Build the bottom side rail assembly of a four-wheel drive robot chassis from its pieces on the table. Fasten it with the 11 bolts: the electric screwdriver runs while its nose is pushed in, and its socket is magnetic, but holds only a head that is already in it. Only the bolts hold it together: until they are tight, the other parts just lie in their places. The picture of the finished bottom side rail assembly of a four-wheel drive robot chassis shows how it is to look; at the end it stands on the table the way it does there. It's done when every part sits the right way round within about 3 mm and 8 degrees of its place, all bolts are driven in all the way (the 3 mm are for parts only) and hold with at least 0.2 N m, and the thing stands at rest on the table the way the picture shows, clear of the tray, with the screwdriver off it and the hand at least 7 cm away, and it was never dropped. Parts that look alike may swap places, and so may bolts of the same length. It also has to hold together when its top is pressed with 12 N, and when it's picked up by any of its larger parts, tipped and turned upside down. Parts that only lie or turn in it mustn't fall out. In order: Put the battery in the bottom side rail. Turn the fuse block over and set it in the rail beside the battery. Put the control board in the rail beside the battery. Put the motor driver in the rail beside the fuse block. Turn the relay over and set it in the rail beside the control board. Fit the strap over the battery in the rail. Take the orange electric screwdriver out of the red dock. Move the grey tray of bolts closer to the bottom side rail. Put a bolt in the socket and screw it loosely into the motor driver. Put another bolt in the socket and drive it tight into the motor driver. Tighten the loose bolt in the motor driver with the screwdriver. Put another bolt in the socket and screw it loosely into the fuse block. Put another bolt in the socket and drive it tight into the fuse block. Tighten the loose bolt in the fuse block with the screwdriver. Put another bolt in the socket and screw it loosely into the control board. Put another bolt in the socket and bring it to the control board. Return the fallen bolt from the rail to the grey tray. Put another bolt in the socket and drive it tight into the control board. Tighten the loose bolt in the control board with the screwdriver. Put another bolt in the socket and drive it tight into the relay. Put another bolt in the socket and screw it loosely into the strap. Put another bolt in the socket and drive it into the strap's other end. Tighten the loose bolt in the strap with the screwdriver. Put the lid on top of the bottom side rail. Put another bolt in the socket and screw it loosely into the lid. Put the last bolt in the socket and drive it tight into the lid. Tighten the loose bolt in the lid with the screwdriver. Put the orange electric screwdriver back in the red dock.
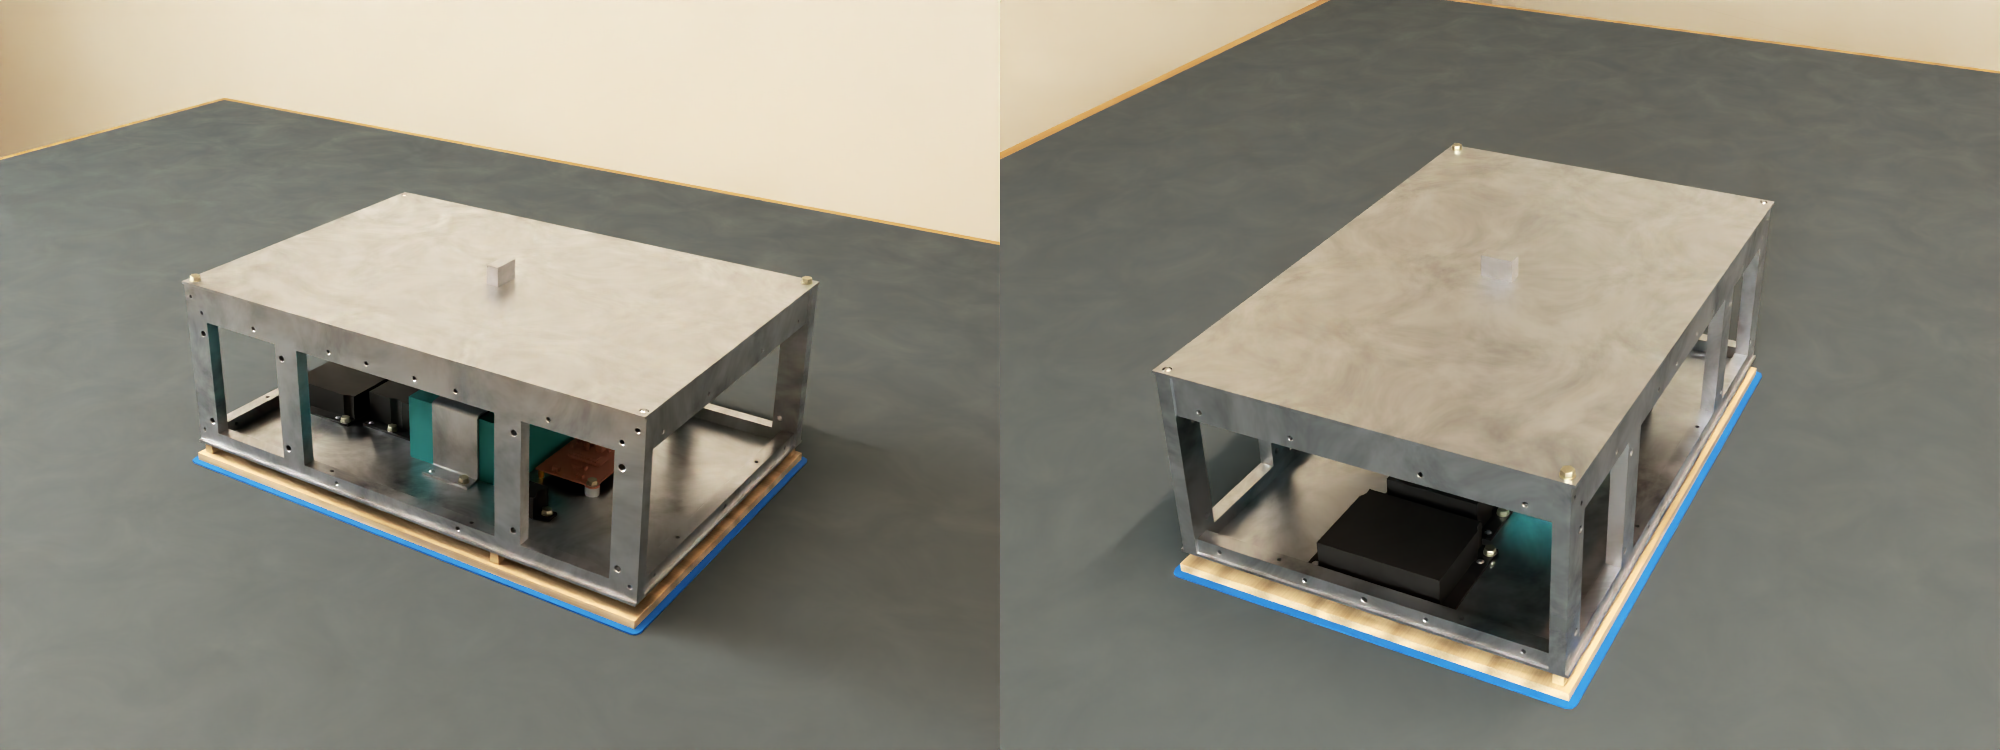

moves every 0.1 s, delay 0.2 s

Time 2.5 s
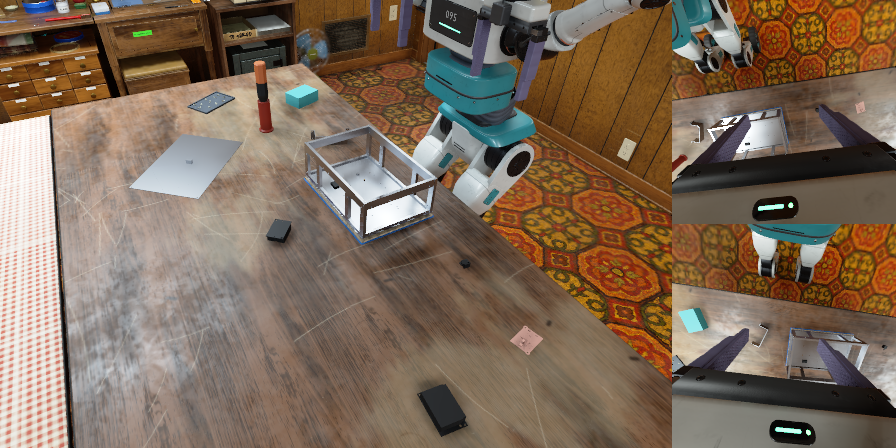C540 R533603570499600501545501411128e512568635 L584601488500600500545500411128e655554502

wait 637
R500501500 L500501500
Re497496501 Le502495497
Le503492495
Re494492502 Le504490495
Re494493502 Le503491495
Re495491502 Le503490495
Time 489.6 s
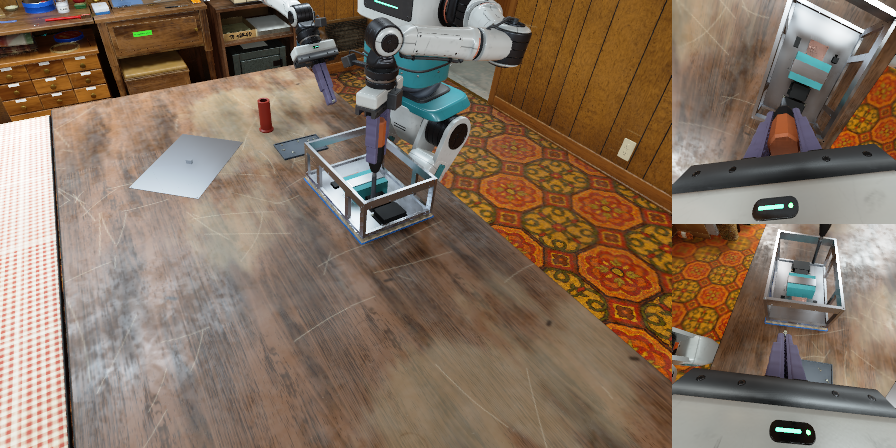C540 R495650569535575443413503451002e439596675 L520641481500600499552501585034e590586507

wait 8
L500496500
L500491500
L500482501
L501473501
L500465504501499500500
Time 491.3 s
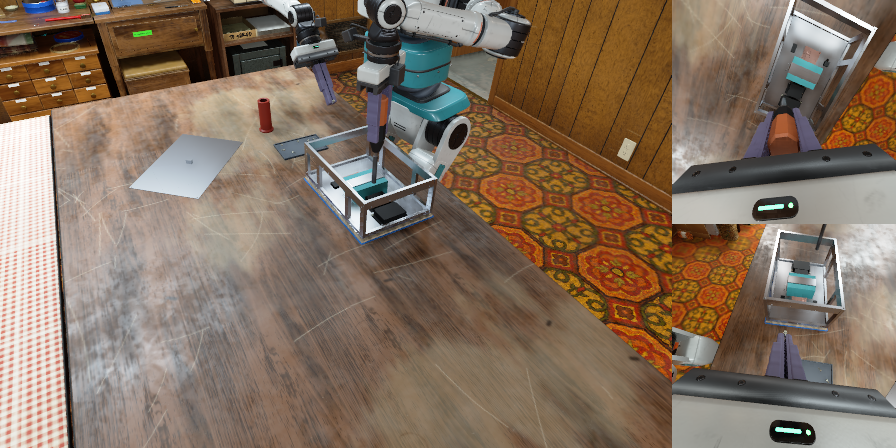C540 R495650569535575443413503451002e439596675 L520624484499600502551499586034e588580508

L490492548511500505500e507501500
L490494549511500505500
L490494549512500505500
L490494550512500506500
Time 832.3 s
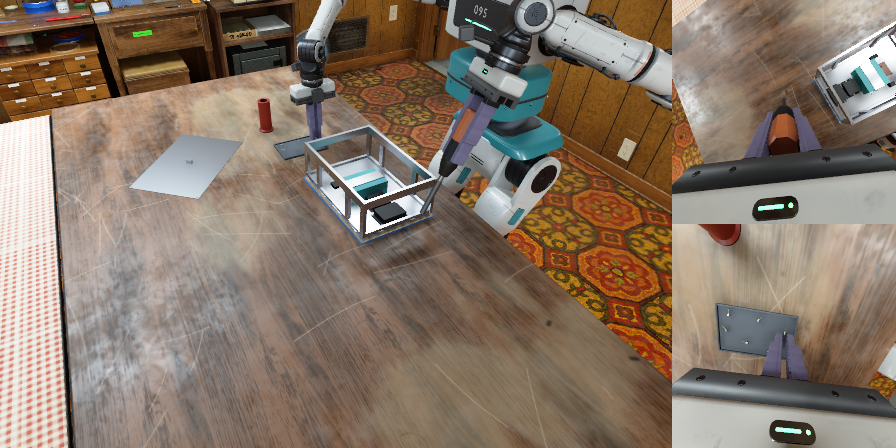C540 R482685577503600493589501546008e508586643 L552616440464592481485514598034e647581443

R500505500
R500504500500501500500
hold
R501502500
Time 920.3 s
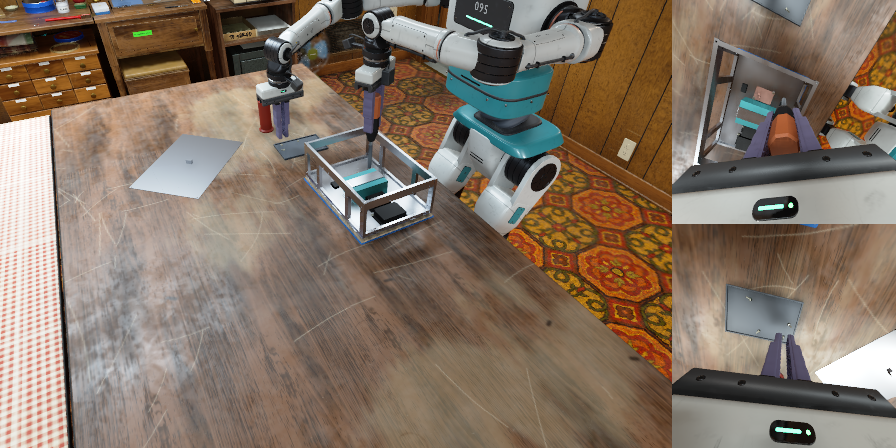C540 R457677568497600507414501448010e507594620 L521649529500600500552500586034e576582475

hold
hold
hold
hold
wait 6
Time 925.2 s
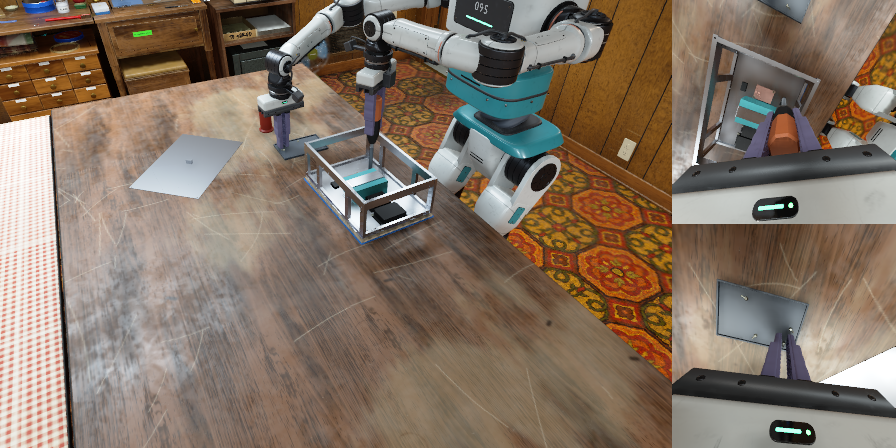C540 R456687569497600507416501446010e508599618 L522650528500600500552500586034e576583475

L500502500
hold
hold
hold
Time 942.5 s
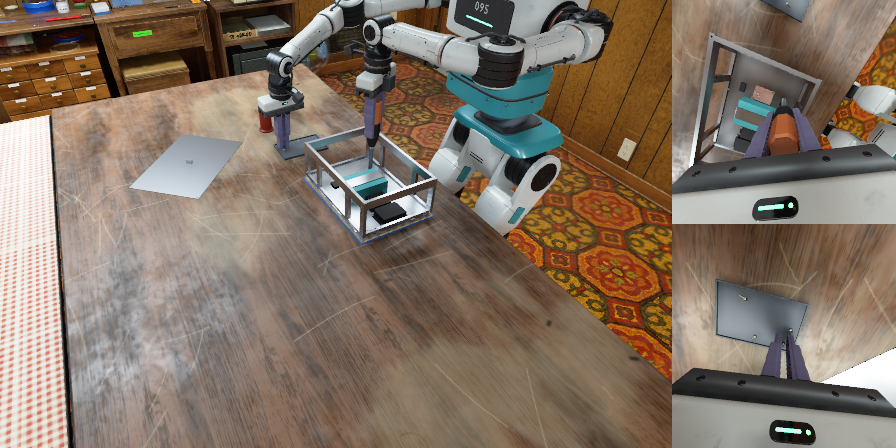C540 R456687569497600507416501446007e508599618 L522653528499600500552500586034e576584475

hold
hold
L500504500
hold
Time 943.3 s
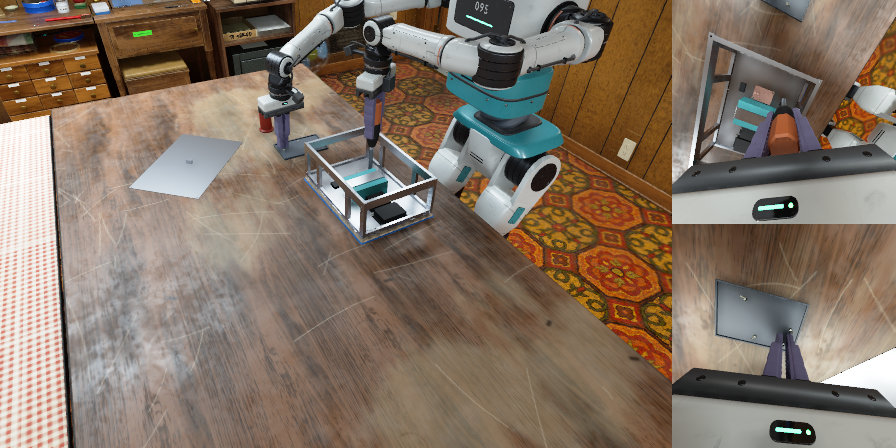C540 R456687569497600507416501446007e508599618 L522653528499600500552500586034e576585475

hold
hold
L500505500
hold
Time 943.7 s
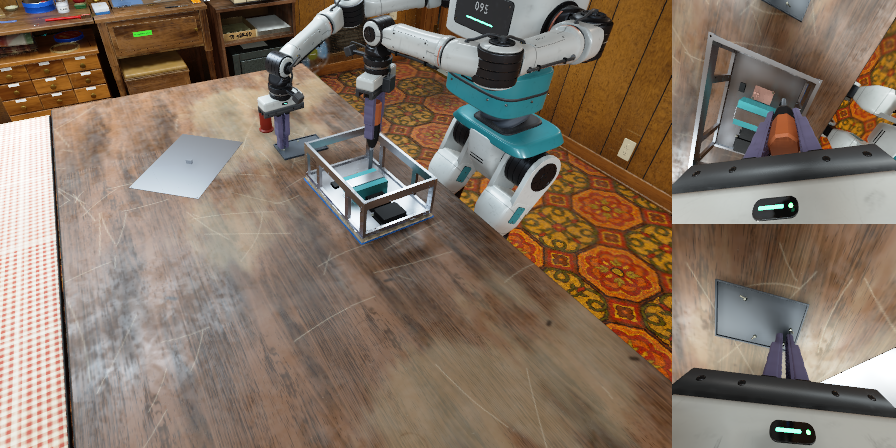C540 R456687569497600507416501446007e508599618 L522653528499600500552500586034e576585475

hold
hold
hold
L500505500
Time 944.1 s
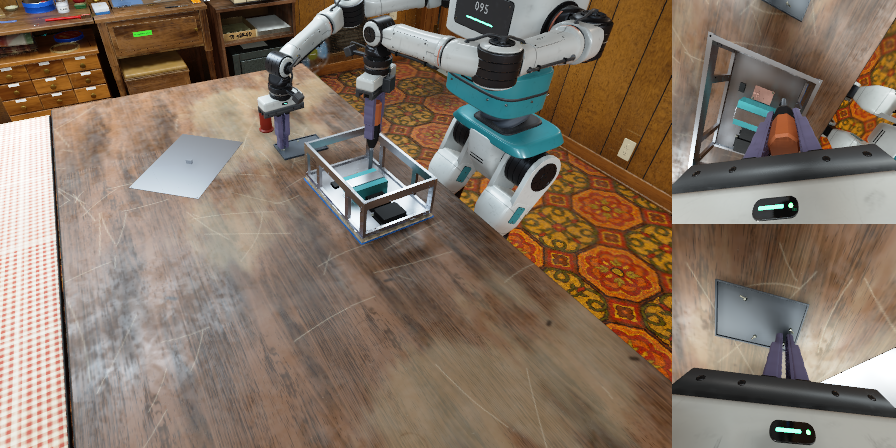C540 R456687569497600507416501446007e508599618 L522653528499600500552500586034e576585475

hold
hold
hold
hold
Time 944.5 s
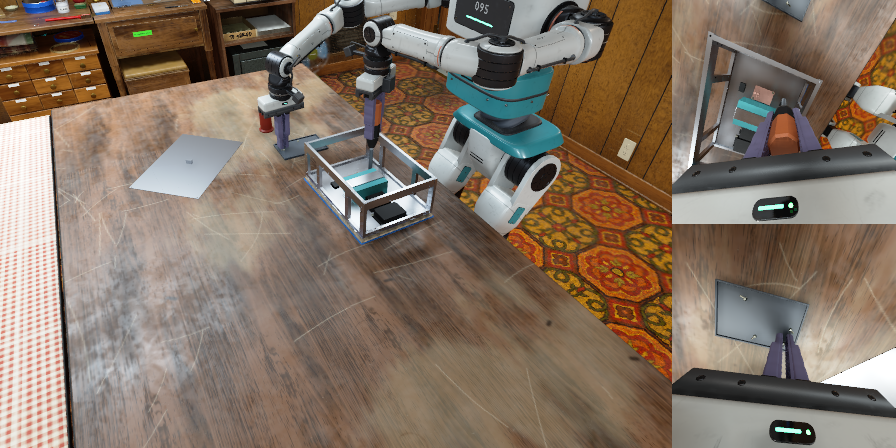C540 R456687569497600507416501446007e508599618 L522653528499600500552500586034e576585475

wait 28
R500500500
R500496500
R504494498
R512494494
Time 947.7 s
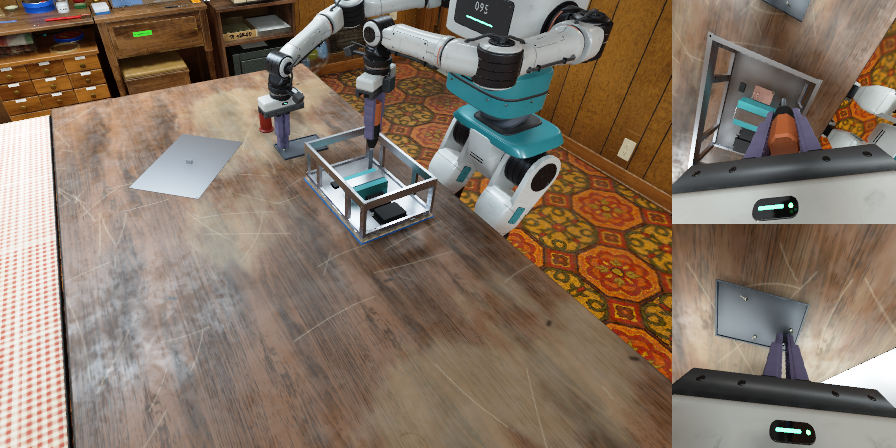C540 R456686569497600508416502446007e508599618 L522653528499600500552500586034e576585475

R515498492
R512501493
R507504496
R503506498
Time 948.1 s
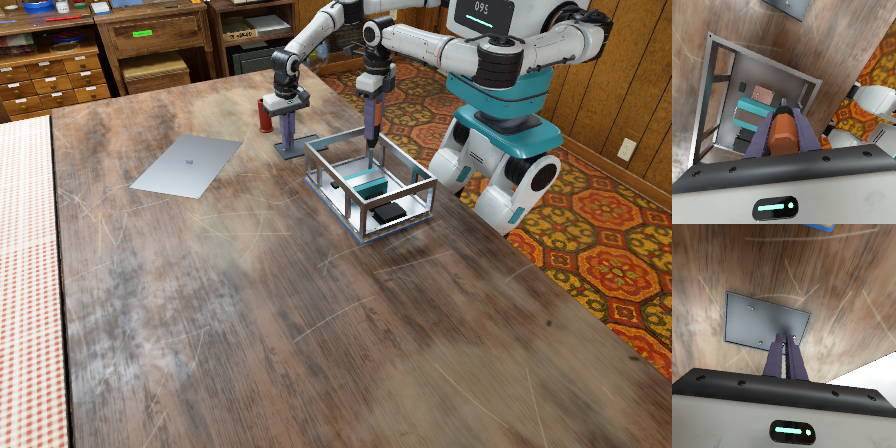C540 R461685567497600508416501446007e507597620 L522653528499600500552500586034e576585475

R501506499
hold
R499501500500500500503
hold
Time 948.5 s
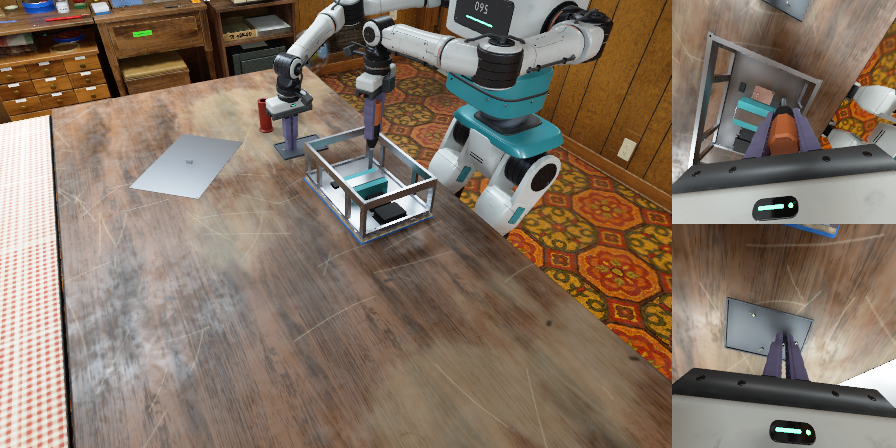C540 R463687566497600508416502446007e508598620 L522653528499600500552500586034e576585475

hold
hold
hold
hold
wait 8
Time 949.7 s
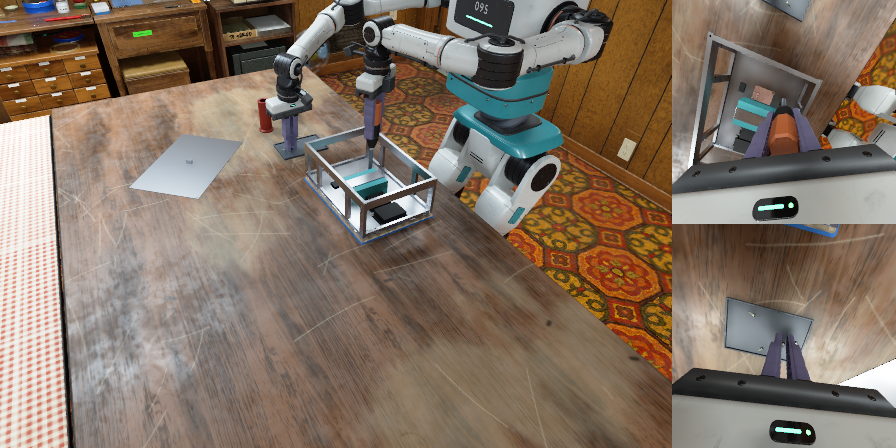C540 R463687566497600508416502446009e508598620 L522653528499600500552500586034e576585475

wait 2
R500499500
R500496500
R498491502
R495488507
R493487510
R494491510
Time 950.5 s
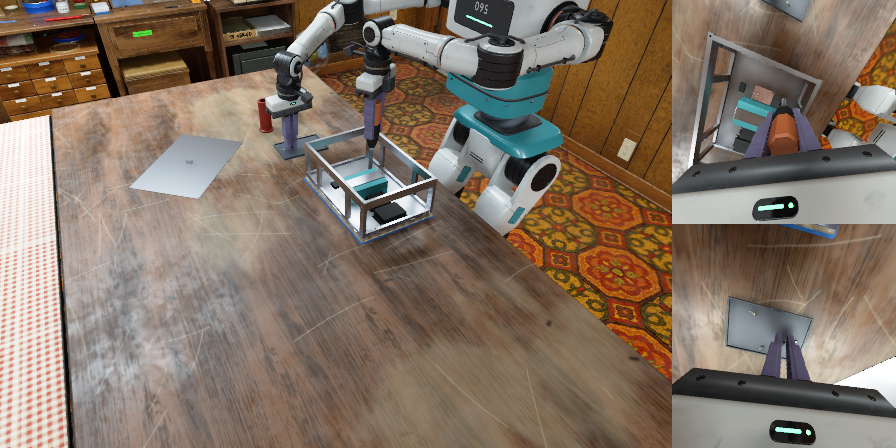C540 R462685566497600508416502446009e507597620 L522653528499600500552500586034e576585475

R496495507
hold
hold
hold
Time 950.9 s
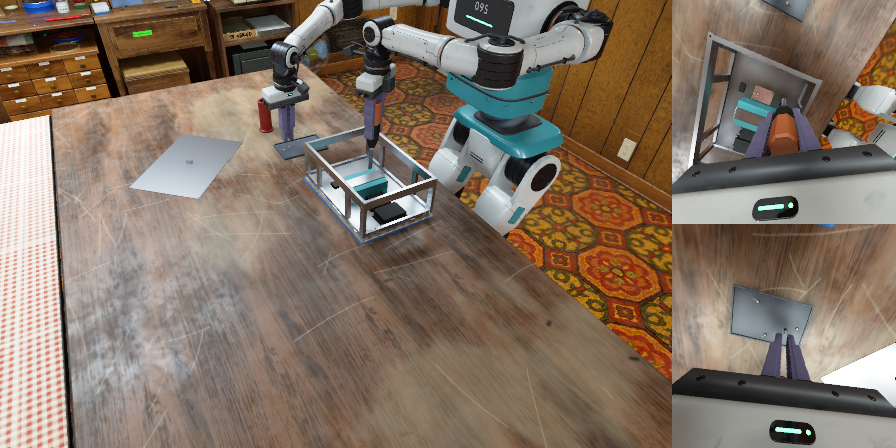C540 R460681570497600507416501446009e507595624 L522653528499600500552500586034e576585475

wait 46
R500502500
R499505500
R499509500499500500500
R499510500
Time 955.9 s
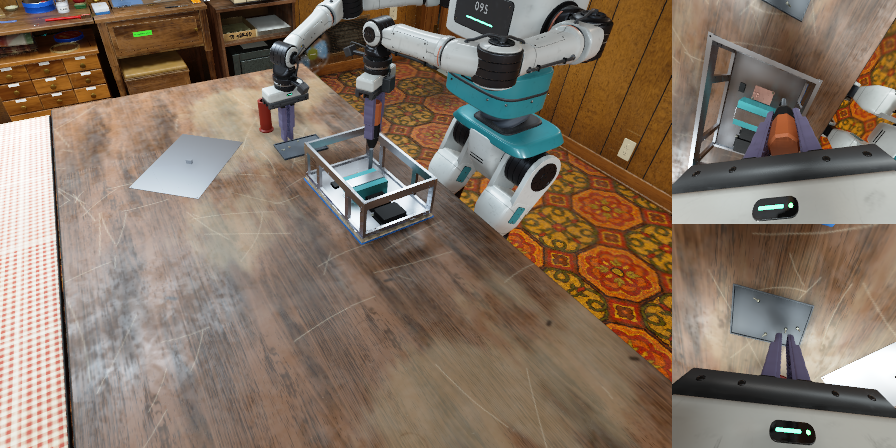C540 R460681570497600508416502446009e507595624 L522653528499600500552500586034e576585475

R499510500
R499509500
R499508501
R499506500
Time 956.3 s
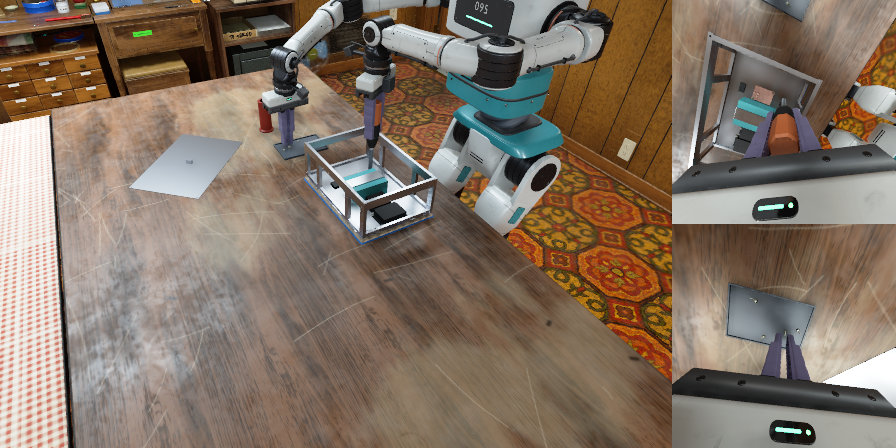C540 R460686571497600507416501446009e507597623 L522653528499600500552500586034e576585475

R500505500
hold
hold
hold
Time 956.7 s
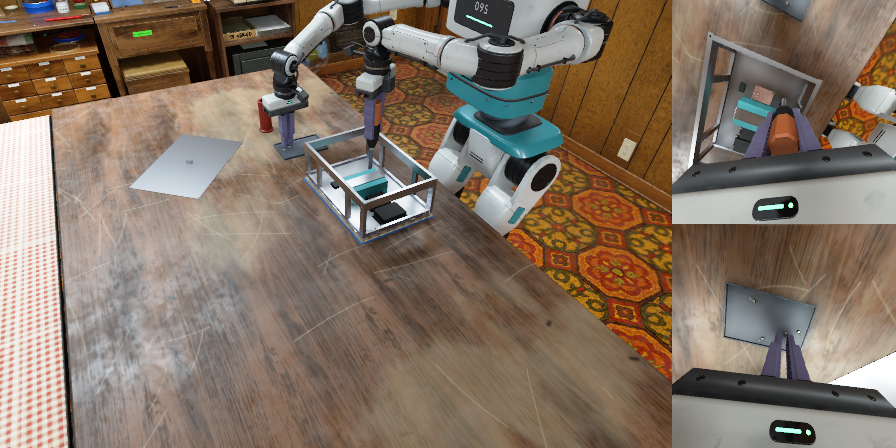C540 R460687571497600506416501446009e507598623 L522653528499600500552500586034e576585475

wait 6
R500502500500500500491
hold
hold
hold
hold
hold
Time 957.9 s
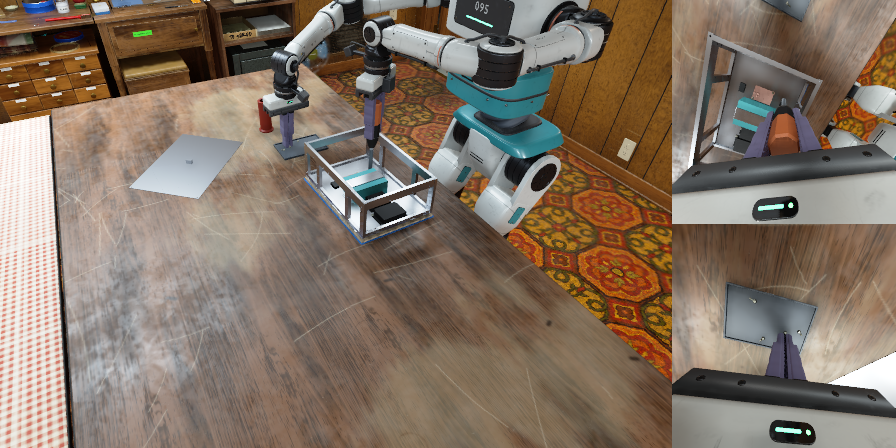C540 R460687571497600506416501446002e507598623 L522653528499600500552500586034e576585475

hold
hold
R499502500
hold
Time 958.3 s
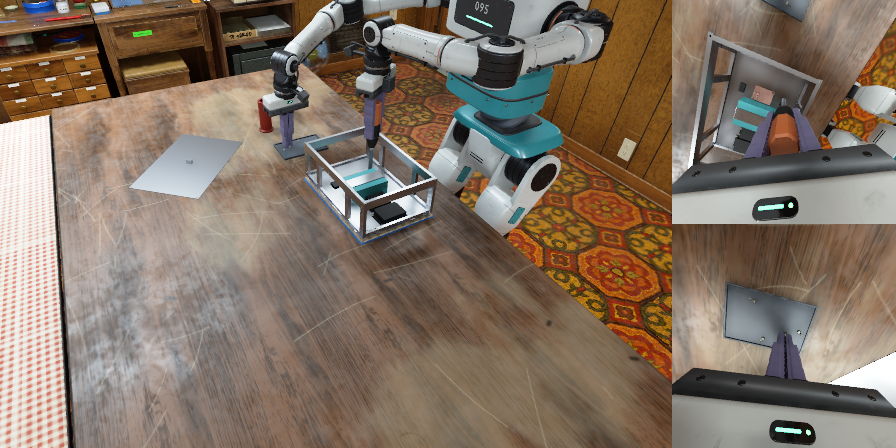C540 R460687571497600506416501446002e507598623 L522653528499600500552500586034e576585475

hold
hold
hold
hold
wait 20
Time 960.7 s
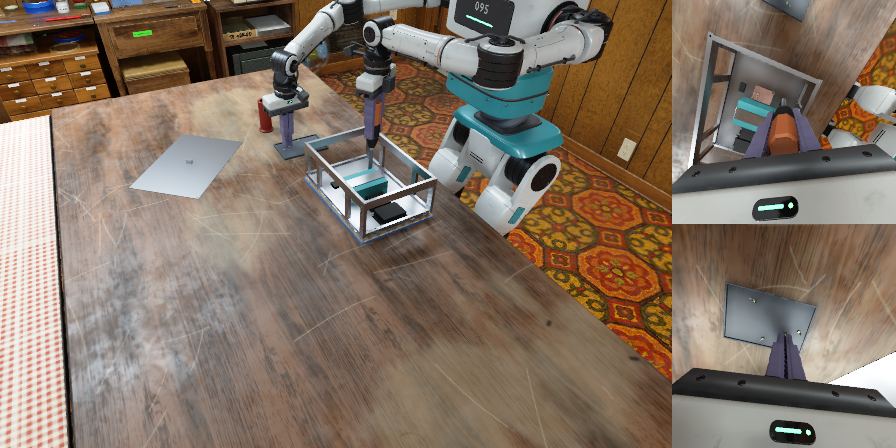C540 R460687571497600506416501446002e507598623 L522653528499600500552500586034e576585475

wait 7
R499501500 L500504499
R499499500 L500501499
R499495500 L500496500
R500490499 L500492500
R500485499 L500490500
R500481501 L500484500
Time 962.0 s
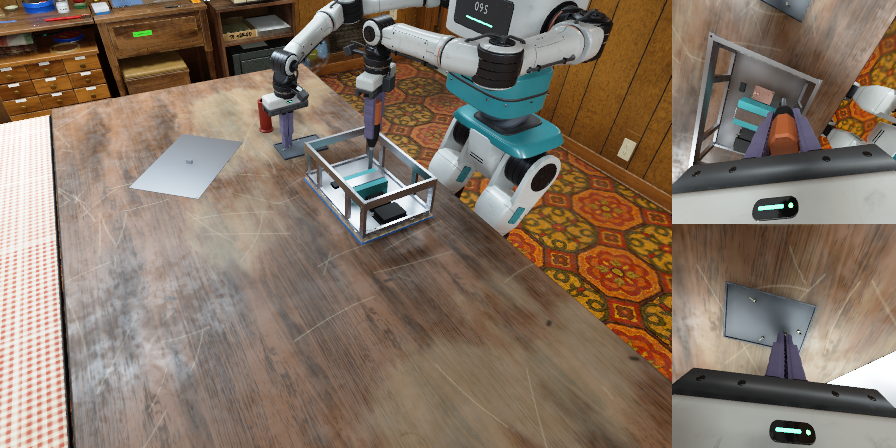C540 R459686571497600507416501446002e507597624 L522652528500600500552500586034e576584474

R500480502 L500482501
R500481501 L499480500
R501486500 L500481500
R500490500 L500486500
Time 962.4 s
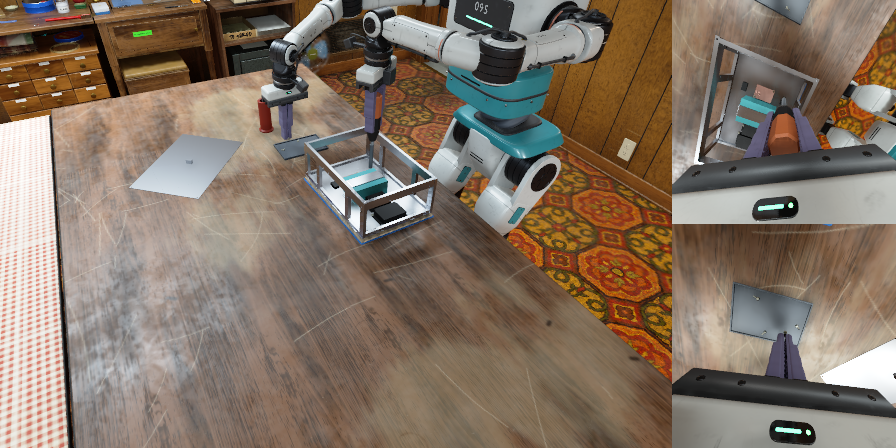C540 R459679571497600506416500446002e507594625 L522647528500600500552500586034e576582475

R500495501 L500492499
R500498501 L500496500
R500500500
hold
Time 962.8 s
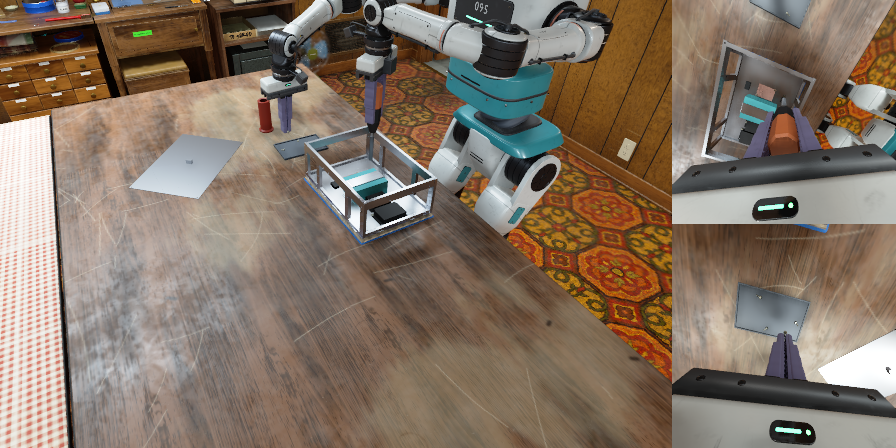C540 R459674571497600506416501446002e506592626 L522641528500600500552500586034e576579475

hold
hold
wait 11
R501499500499500500500 L500495500
R502497499497500499500 L500490501
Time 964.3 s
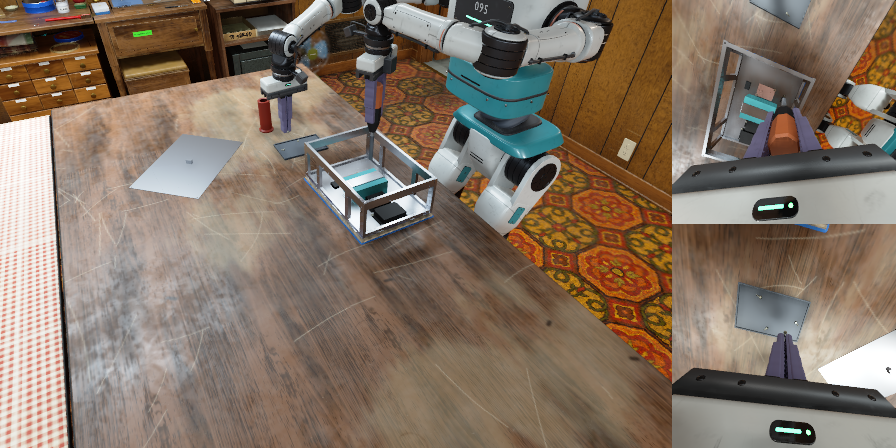C540 R459674571497600506416501446002e506592626 L522641528500600500552500586034e576579475

R504493499494502498500 L501479501
R506491498490503498500 L501467501
R510487498485504497500 L494459503502500501500
R513482497481505495500 L484458508506500503500
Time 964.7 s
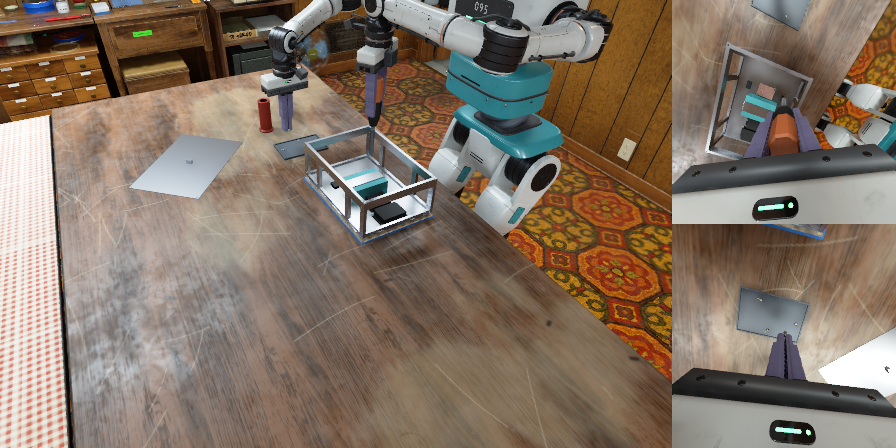C540 R460672571499600500415499447002e506591629 L522635528500600500552500586034e576577475

R514478496477506493500 L471466514511500505500
R516474495474507491500 L459479519516500508500
R516473496475506491500 L452488522518500509500
R515474497477505491500 L450490523518500510500
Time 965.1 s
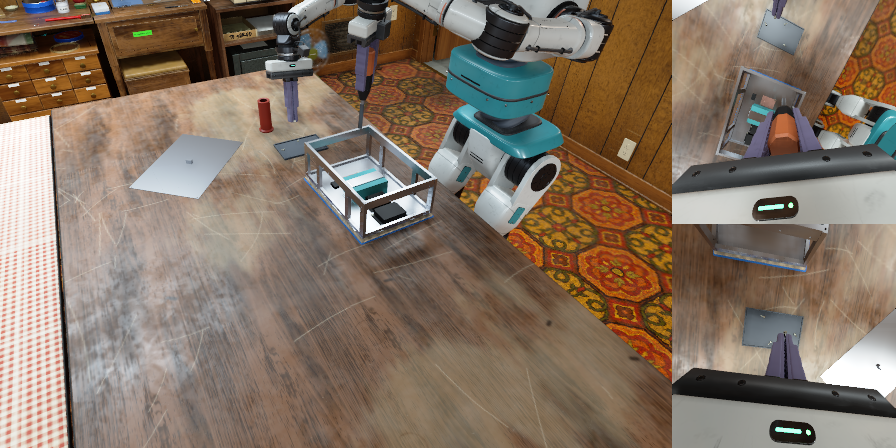C540 R467662569506594465410490458002e510592652 L510619534493598516552490585034e574572480

R512478497481504492500 L453490522517500510500
R510483498484504493500 L459491519515499509500
R508488499489503495500 L470492515512499507500
R505491500493501497500 L481494511508500505500
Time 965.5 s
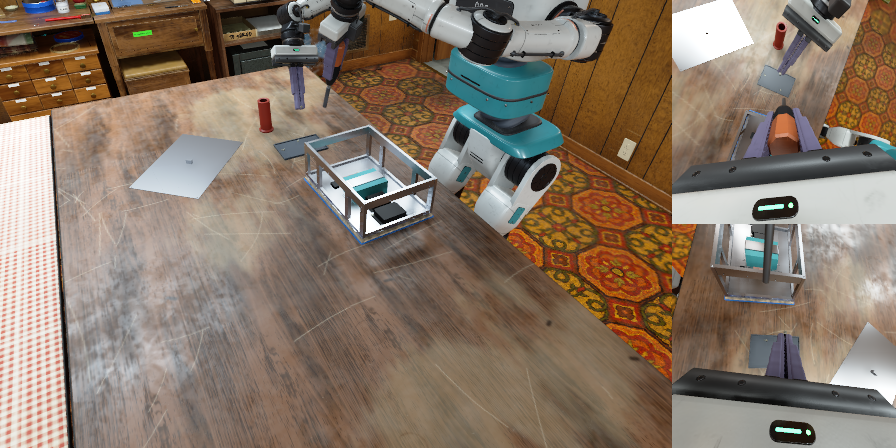C540 R472653568512578439406490468002e516595664 L491615543481590540554475580034e570576486

R503495500496500498500 L490496506504500503500
hold
hold
hold
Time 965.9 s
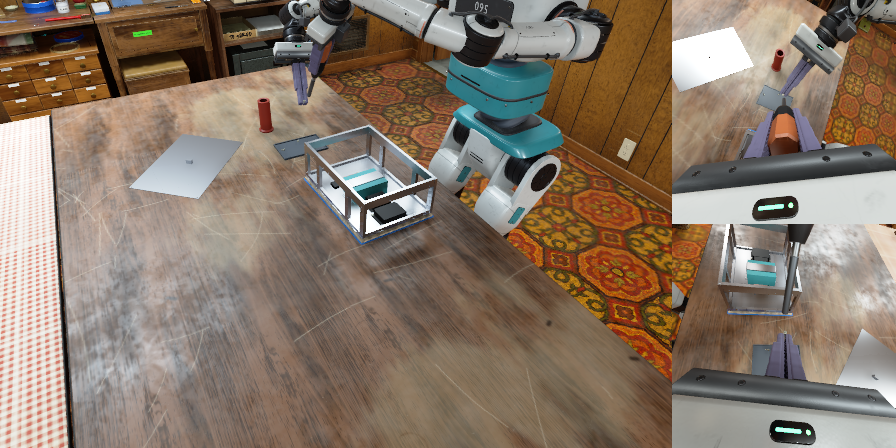C540 R474650568514573434405490470002e518596667 L485614546477585547555472579034e569578489

hold
L500499500
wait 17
L500500501500501501500
L499502502499505503500
L497504504497511506500
